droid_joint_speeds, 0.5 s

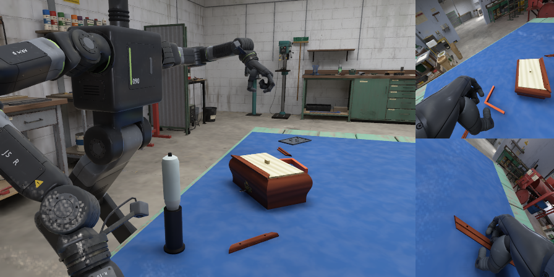R joints 28 81 -63 82 45 -24 60, 401 -595 -4, 1 0 -100, 89 -45 1, 18, tips 17 23 106, 17 70 108, 6 43 74, -10 40 66, -21 39 60. L joints 108 91 -99 122 92 -57 26, 390 332 281, -4 -26 -97, -98 18 0, 16, tips 17 -25 106, 17 -69 108, 6 -44 75, -10 -40 66, -22 -40 59. Torso joints 309. Base. Camera 639 -885 401, -35 91 -24, 93 36 -1

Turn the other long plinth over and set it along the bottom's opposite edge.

[0.00, -0.01, 0.00, -0.01, 0.00, 0.00, 0.00, 0.95, 0.000, 0.014, -0.002, 0.001, -0.013, -0.003, 0.000, 0.000, -0.011, 0.000, 0.000, -0.009, 0.001, 0.001, -0.009, 0.00, 0.00, 0.00, 0.00, 0.00, 0.00, 0.00, 0.83, 0.000, 0.000, 0.000, 0.000, 0.000, 0.000, 0.000, 0.000, 0.000, 0.000, 0.000, 0.000, 0.000, 0.000, 0.000, 0.000, 0.000, 0.000, 0.000]
